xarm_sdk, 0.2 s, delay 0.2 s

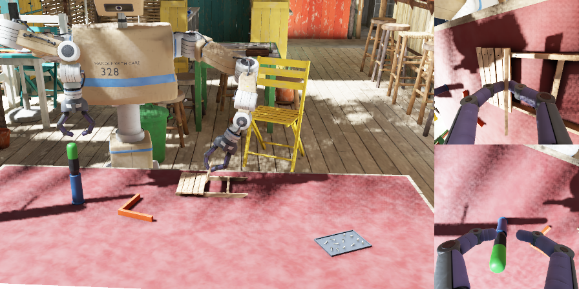R 350 -189 224, 1 0 -100, 1 100 0, 28, tips 0 -22 130, 0 22 130. L 391 293 72, -13 -49 -86, 22 83 -51, 0, tips 0 8 143, 0 -9 143. Base. Camera 1995 -22 828, -91 19 -37, 21 98 0
right.set_servo_cartesian([349.7, -189.1, 223.9, -179.8, 0.3, 179.7])
right.set_gripper_position(186)
right.move_thumb(0.0, -22.3, 129.9)
right.move_index(0.0, 21.8, 130.2)
left.set_servo_cartesian([391.2, 292.8, 71.9, -149.5, -0.2, 165.1])
left.set_gripper_position(0)
left.move_thumb(0.0, 8.0, 143.3)
left.move_index(0.0, -8.5, 143.2)
base.move(0.0, 0.0, 0.0)

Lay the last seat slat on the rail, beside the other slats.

right.set_servo_cartesian([349.8, -189.5, 223.9, -179.8, 0.3, 179.7])
right.move_thumb(0.0, -22.6, 129.8)
right.move_index(0.0, 22.6, 130.1)
left.set_servo_cartesian([389.8, 290.3, 54.4, -149.9, 0.0, 165.1])
left.move_thumb(0.0, -8.0, 134.8)
left.move_index(0.0, 16.2, 129.1)
